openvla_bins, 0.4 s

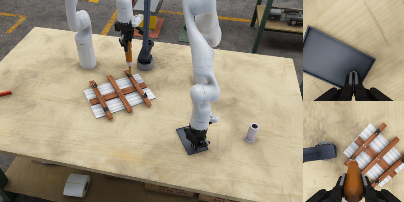R -118 -276 1381, 1 70 71, -34 67 -66, 30. L 188 190 1199, 0 71 71, 70 51 -50, 2. Camera 1014, 0 -70 -71

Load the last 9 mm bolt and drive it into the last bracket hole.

128 128 129 128 128 128 0 125 114 118 130 135 138 1
